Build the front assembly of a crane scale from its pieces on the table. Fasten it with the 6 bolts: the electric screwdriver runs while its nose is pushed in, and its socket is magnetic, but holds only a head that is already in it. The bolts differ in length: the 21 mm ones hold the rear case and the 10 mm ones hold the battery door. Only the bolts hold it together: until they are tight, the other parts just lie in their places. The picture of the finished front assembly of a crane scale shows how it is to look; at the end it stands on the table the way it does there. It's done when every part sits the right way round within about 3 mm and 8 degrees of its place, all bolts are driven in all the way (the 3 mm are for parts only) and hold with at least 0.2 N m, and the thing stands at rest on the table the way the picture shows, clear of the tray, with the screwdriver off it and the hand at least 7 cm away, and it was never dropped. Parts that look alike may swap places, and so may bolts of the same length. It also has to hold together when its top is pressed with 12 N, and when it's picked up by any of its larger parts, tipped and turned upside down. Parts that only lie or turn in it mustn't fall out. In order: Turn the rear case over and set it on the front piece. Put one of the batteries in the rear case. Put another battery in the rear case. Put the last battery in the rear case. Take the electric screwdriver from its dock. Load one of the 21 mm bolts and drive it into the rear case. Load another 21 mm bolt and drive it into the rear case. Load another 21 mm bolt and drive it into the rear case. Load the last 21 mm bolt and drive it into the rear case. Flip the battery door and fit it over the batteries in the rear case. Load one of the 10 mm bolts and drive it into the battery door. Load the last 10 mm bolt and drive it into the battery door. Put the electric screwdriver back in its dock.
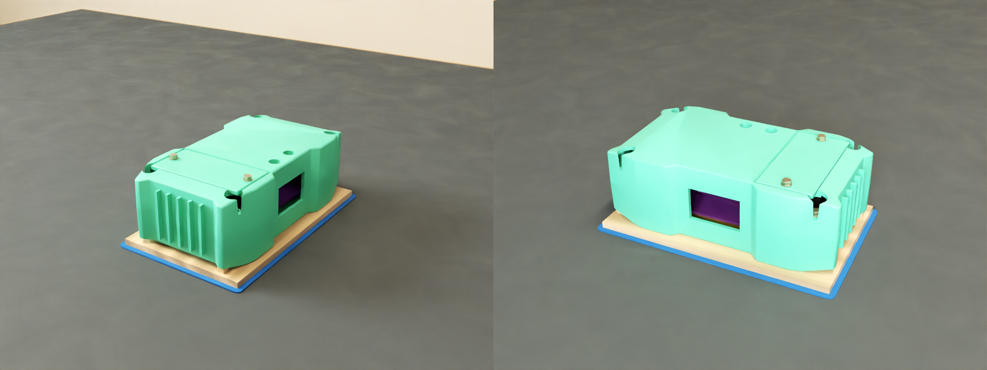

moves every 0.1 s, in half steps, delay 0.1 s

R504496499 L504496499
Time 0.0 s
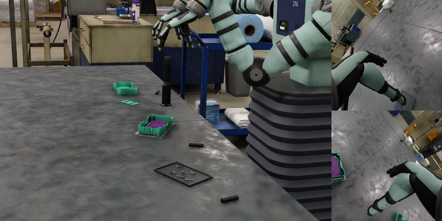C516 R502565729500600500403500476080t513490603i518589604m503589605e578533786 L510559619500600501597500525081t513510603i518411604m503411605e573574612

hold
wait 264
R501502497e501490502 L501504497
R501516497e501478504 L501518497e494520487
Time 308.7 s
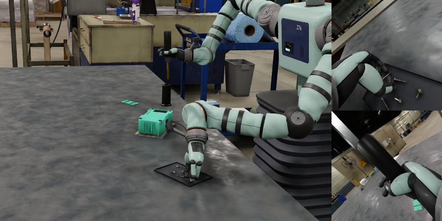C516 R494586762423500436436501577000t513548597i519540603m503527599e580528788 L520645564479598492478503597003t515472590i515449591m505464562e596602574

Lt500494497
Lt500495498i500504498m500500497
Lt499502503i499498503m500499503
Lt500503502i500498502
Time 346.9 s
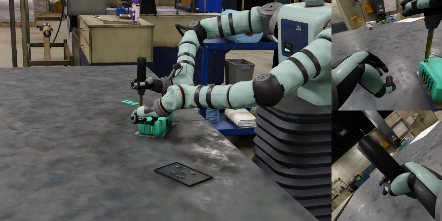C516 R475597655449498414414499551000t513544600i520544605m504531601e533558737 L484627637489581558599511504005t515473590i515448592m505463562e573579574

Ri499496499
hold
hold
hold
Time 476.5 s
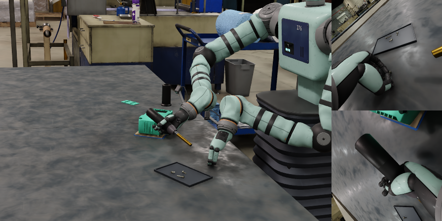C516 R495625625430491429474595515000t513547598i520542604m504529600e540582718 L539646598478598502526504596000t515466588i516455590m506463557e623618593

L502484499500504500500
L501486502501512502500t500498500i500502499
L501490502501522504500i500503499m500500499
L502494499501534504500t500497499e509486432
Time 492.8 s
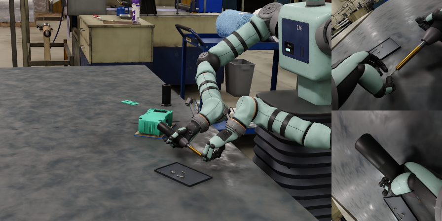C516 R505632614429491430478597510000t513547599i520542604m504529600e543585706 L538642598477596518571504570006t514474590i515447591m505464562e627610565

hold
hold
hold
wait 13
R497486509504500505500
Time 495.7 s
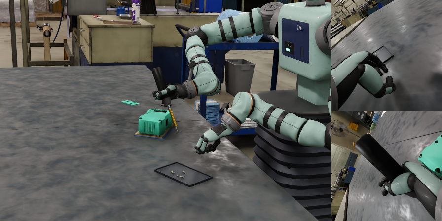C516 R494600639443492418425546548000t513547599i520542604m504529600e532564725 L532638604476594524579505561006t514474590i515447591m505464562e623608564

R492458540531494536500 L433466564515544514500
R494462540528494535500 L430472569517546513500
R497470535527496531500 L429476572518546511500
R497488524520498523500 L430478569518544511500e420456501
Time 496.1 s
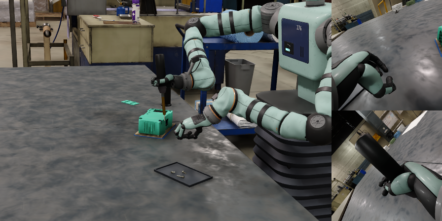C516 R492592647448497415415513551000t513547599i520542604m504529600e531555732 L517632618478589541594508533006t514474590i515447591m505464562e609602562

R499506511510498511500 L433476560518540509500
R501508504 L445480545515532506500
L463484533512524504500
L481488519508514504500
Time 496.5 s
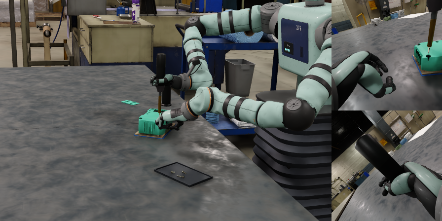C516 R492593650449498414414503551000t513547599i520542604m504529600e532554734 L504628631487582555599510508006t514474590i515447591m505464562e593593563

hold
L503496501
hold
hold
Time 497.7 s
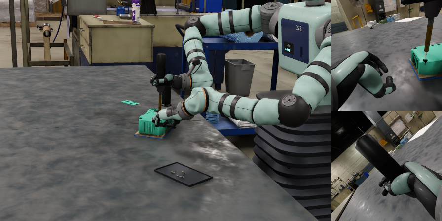C516 R492593650449498414414503551000t513547599i520542604m504529600e532554734 L502627632489581558599511504006t514474590i515447591m505464562e590590563

hold
hold
hold
hold
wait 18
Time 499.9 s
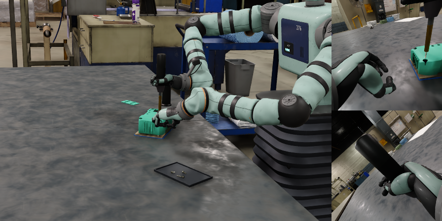C516 R492593650449498414414503551000t513547599i520542604m504529600e532554734 L502627632489581558599511504006t514474590i515447591m505464562e590590563

hold
hold
hold
hold
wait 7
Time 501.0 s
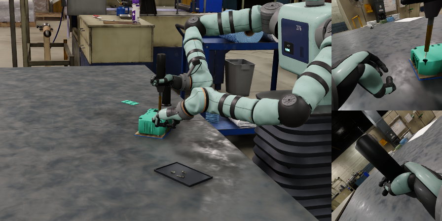C516 R492593650449498414414503551000t513547599i520542604m504529600e532554734 L502627632489581558599511504006t514474590i515447591m505464562e590590563

hold
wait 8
R506500498
R507504496
R506508498
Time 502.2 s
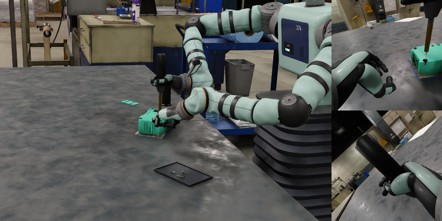C516 R492593649449498414414503551000t513547599i520542604m504529600e532555734 L502627632489581558599511504006t514474590i515447591m505464562e590590563

R504510501
R504508501
R504506501
hold
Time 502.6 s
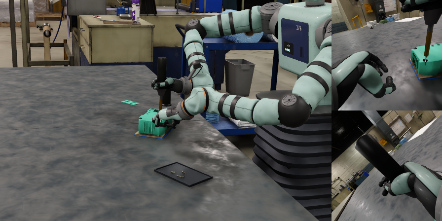C516 R493596649449498414414503551000t513547599i520542604m504529600e532557733 L502627632489581558599511504006t514474590i515447591m505464562e589590563

R503498501
hold
hold
hold
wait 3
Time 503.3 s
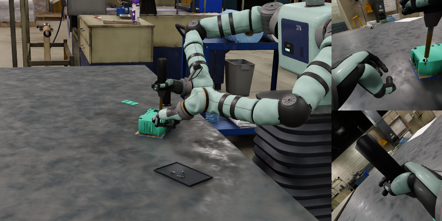C516 R493597649449498414414503551000t513547599i520542604m504529600e532558733 L502627632489581558599511504006t514474590i515447591m505464562e590590563

hold
hold
hold
hold
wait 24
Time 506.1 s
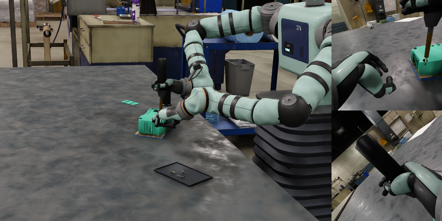C516 R493597649449498414414503551000t513547599i520542604m504529600e532558733 L502627632489581558599511504006t514474590i515447591m505464562e589590563

hold
hold
hold
hold
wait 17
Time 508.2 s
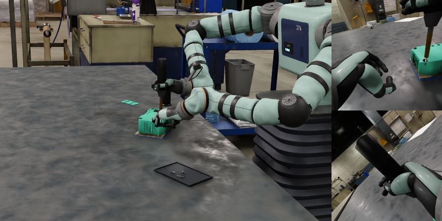C516 R493597649449498414414503551000t513547599i520542604m504529600e532558733 L502627632489581558599511504006t514474590i515447591m505464562e589590563

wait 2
R502498499
R501498497
hold
R502496499
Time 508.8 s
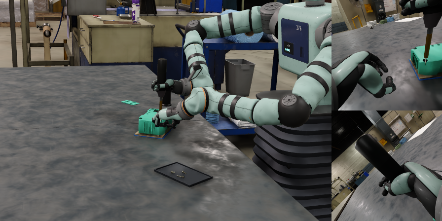C516 R493597649449498414414503551000t513547599i520542604m504529600e532558733 L502627632489581558599511504006t514474590i515447591m505464562e590590563

hold
hold
R503500501
R502504499e499502490
R504504499
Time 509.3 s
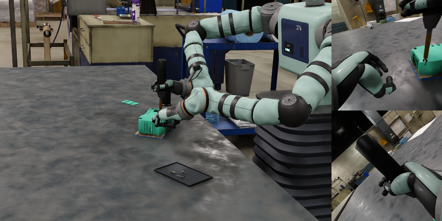C516 R493598649449498414414503551000t513547599i520542604m504529600e532558732 L502627632489581558599511504006t514474590i515447591m505464562e590590563

hold
R503496501
hold
hold
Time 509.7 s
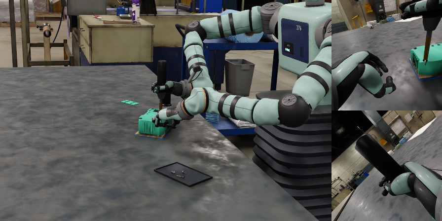C516 R493598649449498414414503551000t513547599i520542604m504529600e532558732 L502627632489581558599511504006t514474590i515447591m505464562e590590563

hold
hold
hold
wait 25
R502500499t502502500i497490495m501503502
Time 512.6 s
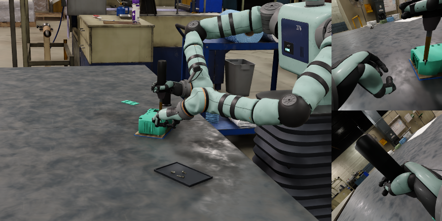C516 R493598649449498414414503551000t513547599i520542604m504529600e532558732 L502627632489581558599511504006t514474590i515447591m505464562e590590563

R502506499t503514492i495484491m499498498
R502508499t504518488i495482489m499495496
R504508501
R504506501m500497498
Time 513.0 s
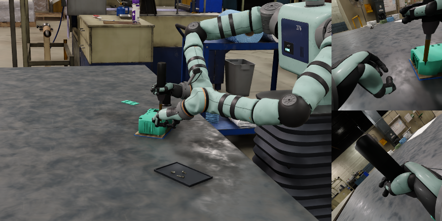C516 R492600649449498414414503551000t513549597i519538602m503527599e532560731 L502627632489581558599511504006t514474590i515447591m505464562e590590563

R504504499
R504502499i496486492
R503504501
R501506502
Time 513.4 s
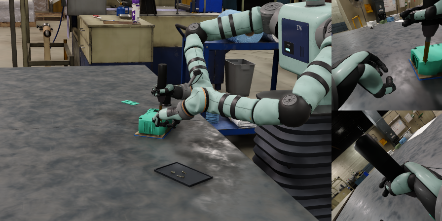C516 R493602649449498414414502551000t513549597i519538602m503527599e532560731 L502627632488581558599511504006t514474590i515447591m505464562e589590563

Rt504515490
hold
hold
hold
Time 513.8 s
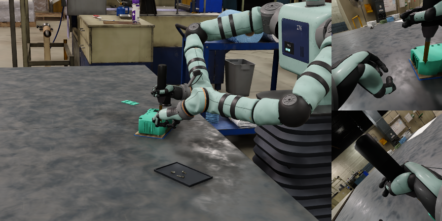C516 R493602649449499414414502550000t513549597i519538602m503527599e532561731 L502627632488581558599511504006t514474590i515447591m505464562e589590563

R501502502
hold
R503502501
hold
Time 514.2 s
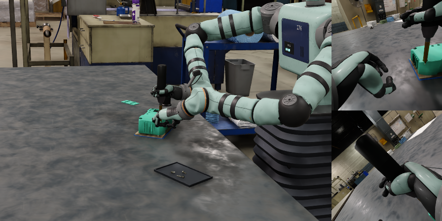C516 R493602649449499414414502550000t513549597i519538602m503527599e532561731 L502627632488581558599511504006t514474590i515447591m505464562e589590563

R503502501
hold
hold
R503502501
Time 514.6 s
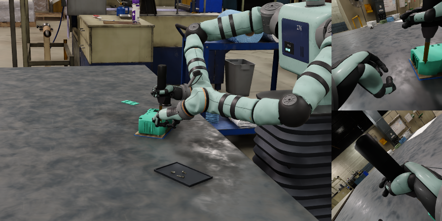C516 R493602649450499414414502550000t513549597i519538602m503527599e532561731 L502627632488581558599511504006t514474590i515447591m505464562e589590563

hold
hold
hold
R503502501
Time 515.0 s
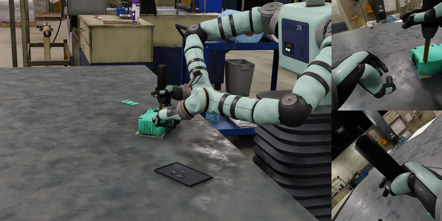C516 R493603649450499414414502550000t513549597i519538602m503527599e532561731 L502627632488581558599511504006t514474590i515447591m505464562e589590563

hold
hold
R501502504
hold
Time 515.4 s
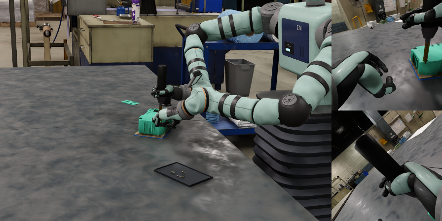C516 R493603649450499414414502550000t513549597i519538602m503527599e532561731 L502627632488581558599511504006t514474590i515447591m505464562e589590563

Ri496487493
R503502501
hold
hold
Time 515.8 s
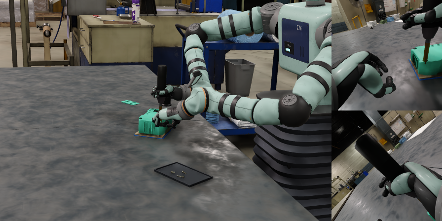C516 R493603649449499414414502550000t513549597i519538603m503527599e532561731 L502627632488581558599511504006t514474590i515447591m505464562e589590563

hold
R503502501
hold
R503502501
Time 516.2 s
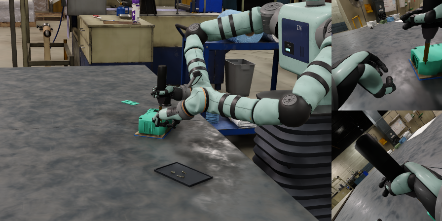C516 R493603649449499414414502550000t513549597i519538603m503527599e532561731 L502627632488581558599511504006t514474590i515447591m505464562e589590563

hold
R503502501
hold
R503502501t503515491
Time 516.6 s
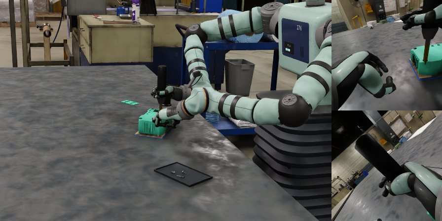C516 R493603649449499414414502551000t513549597i519538603m503527599e532561731 L502627632488581558599511504006t514474590i515447591m505464562e589590563

hold
R503502501
Rt503515490
R503502501
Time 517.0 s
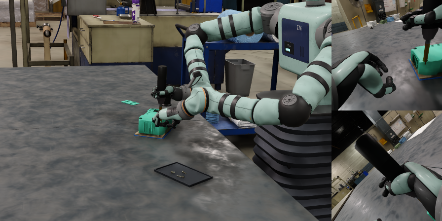C516 R493603649449499414414502551000t513549597i519538603m503527599e532561731 L502627632488581558599511504006t514474590i515447591m505464562e589590563

hold
hold
hold
R503502501
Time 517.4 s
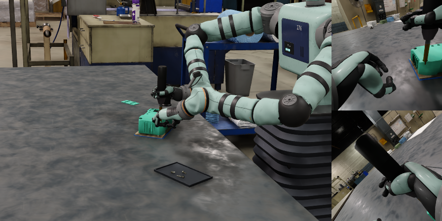C516 R493603649449499414414502551000t513550597i519538603m503527599e532561731 L502627632488581558599511504006t514474590i515447591m505464562e589590563

hold
R502502499
Rt503514491
R503502501
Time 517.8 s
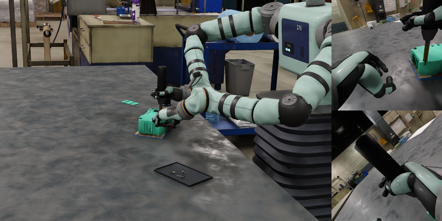C516 R493604649449499414414502551000t513550597i519538603m503527599e532562730 L502627632488581558599511504006t514474590i515447591m505464562e589590563

hold
hold
hold
hold
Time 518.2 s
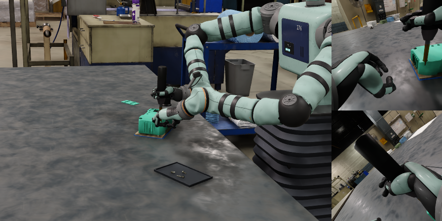C516 R493604649450499414414502550000t513550597i519538603m503527599e532561730 L502627632488581558599511504006t514474590i515447591m505464562e589590563

hold
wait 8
R503498501
R503494501
R503486501
